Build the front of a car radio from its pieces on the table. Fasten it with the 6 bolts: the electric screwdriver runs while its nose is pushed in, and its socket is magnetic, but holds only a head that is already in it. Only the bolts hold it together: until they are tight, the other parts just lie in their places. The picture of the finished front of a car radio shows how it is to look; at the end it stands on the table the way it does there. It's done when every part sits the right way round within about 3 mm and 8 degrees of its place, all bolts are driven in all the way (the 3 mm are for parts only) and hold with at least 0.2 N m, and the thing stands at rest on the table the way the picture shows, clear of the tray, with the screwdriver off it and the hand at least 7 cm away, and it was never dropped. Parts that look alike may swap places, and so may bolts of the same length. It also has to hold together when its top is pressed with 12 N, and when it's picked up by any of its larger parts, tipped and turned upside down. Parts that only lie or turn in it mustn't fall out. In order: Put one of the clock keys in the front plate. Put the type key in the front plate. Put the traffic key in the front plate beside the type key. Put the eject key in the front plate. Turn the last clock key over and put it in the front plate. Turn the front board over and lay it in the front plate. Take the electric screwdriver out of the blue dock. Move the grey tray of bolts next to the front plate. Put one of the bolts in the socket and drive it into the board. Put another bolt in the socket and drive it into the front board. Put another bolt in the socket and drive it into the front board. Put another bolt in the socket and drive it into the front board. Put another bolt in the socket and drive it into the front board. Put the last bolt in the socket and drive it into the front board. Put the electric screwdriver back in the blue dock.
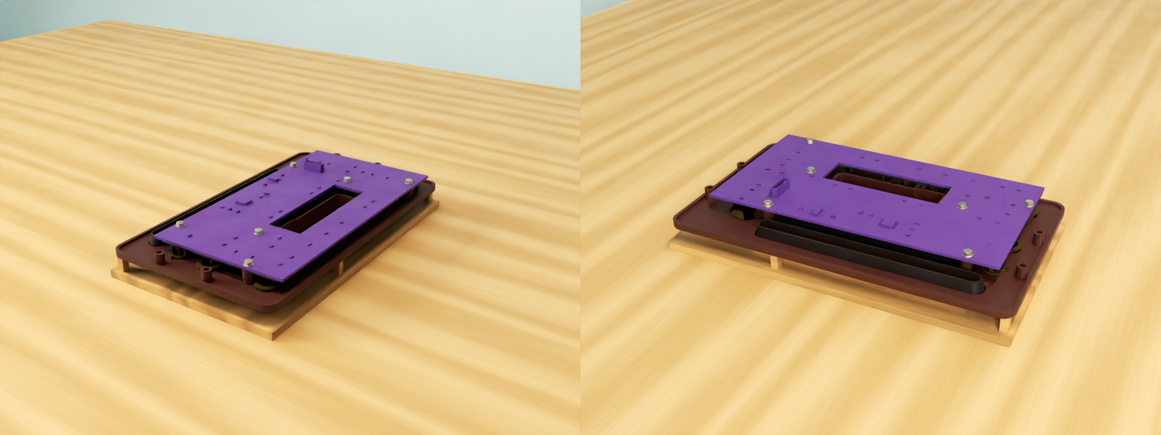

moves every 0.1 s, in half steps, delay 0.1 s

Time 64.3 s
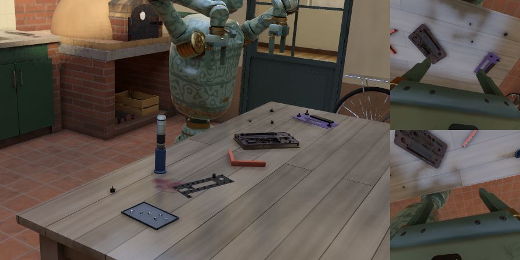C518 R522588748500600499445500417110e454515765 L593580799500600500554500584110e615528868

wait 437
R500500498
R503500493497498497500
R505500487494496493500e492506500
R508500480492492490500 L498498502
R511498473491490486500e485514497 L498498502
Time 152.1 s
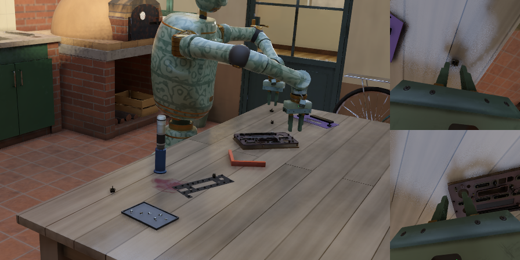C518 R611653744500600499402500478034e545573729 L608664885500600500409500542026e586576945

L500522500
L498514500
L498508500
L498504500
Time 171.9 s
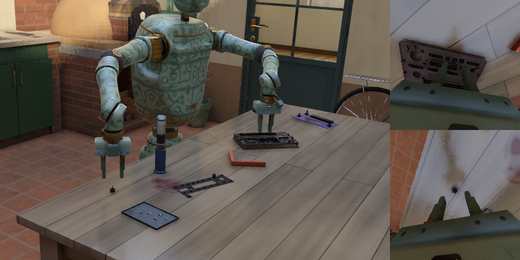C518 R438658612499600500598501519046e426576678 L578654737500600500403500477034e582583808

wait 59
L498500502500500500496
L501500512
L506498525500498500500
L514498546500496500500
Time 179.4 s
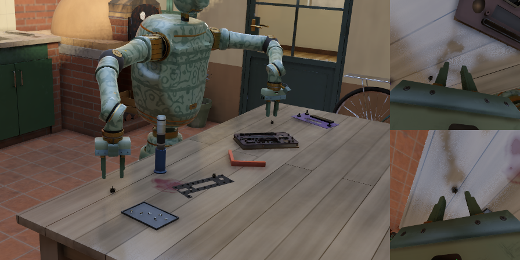C518 R438658612499600501598501519046e426576678 L596653803500600500408500462029e594578873

L529498606500492500500
L522504593502494500500
L519512576502494500500
L513520550
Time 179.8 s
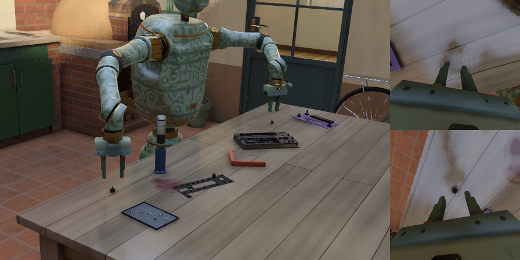C518 R438658612499600500598501519046e426576678 L601654824501600499410500457029e586577892

L506524529
L503520514
L501512506
L498506502
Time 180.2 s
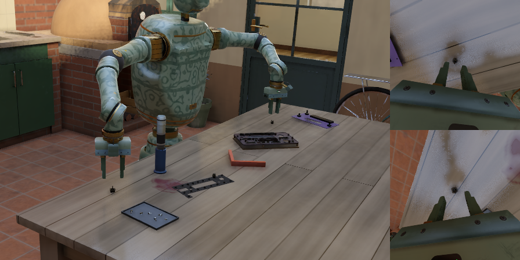C518 R438658612499600500598501519046e426576678 L602658828501600500410500457029e585578894

hold
hold
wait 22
R500502500500500500496 L500502500500500500497
R498508502 L498508502500500500507
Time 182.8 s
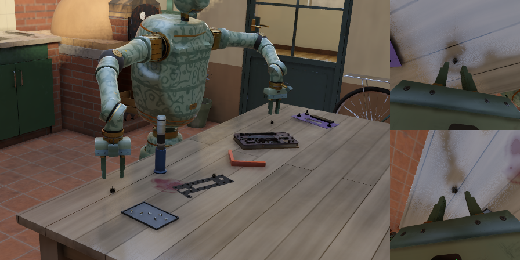C518 R438659612499600500598501519046e426576678 L602659828501600500410501457026e585579894

R497518503 L498518502
R497530503 L500528500
R498536502 L500534498
R500528502500502500496 L498528498
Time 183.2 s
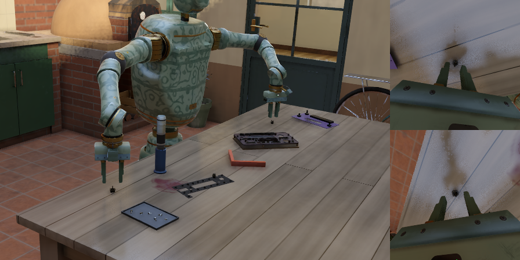C518 R437665612499600501598501519042e428579677 L602665828501600500410500457026e585581892

R498518500e504516499 L496520501
R500510500500500498496 L498510502
R500506500 L500506502
R500502500500500500496 L500504500
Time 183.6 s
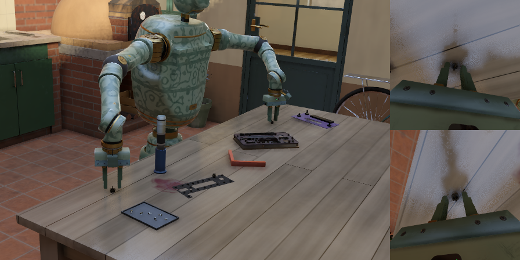C518 R438668612500600501598500518034e429581677 L601668828501600500410501457026e586583892

R500500500
R500500500500500500496
hold
hold
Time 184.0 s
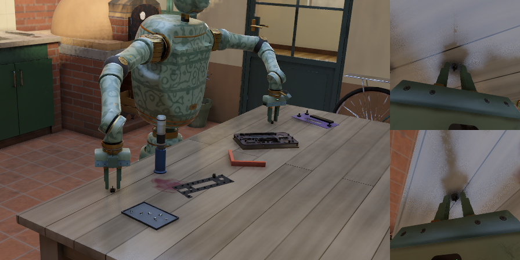C518 R438668612500600501598500518026e430581677 L601668828501600500410501457026e586583892

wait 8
R500498500500500500496 L500500500500498500496
hold
R500500500500500500496 L498498500500500500496
R500500500500500500496
R498498500500500500496 L500500502500500500496
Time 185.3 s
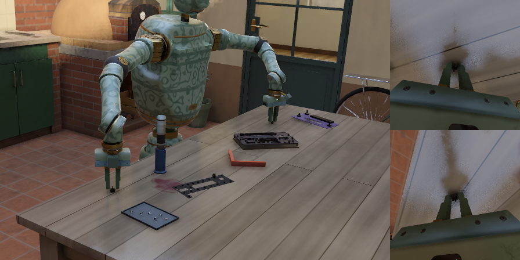C518 R438668612500600501598500518018e430581677 L601668828501600500410501456018e586583892

R498498500500500500496
R500500502500500500496 L500500500500500500496
R500500502500500500496
R500498500500500500497 L498498500500500500497
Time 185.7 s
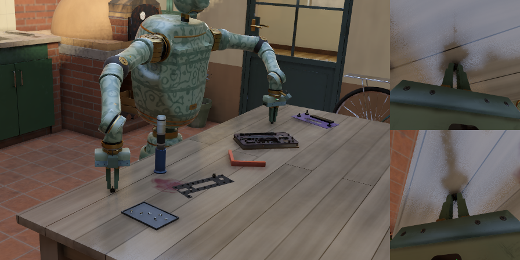C518 R438668612500600501598500518009e430581677 L601668828501600500410500456009e586583892

R500498500500500500497
L500500500500500500497
R498500500500500500497
hold
